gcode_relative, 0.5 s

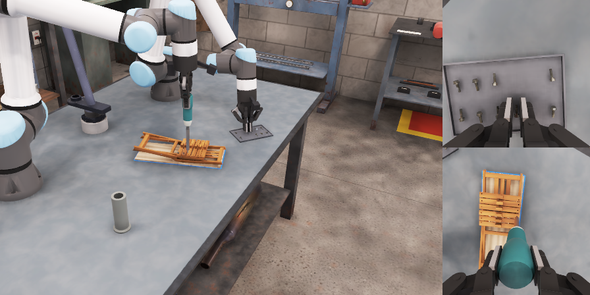R 455 -44 247, 2 3 -100, 43 -90 -2, 34. L 542 270 33, 15 -14 -98, -68 -73 0, 8. Camera 1077 -1069 772, -38 78 -51, 89 45 3

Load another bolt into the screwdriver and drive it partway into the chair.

T1 G91 G1 X0.0 Y0.0 Z0.0 A0.0 B0.0 C0.0 S0.0
T2 G91 G1 X0.1 Y-0.1 Z-4.0 A0.0 B0.0 C0.0 S3.0
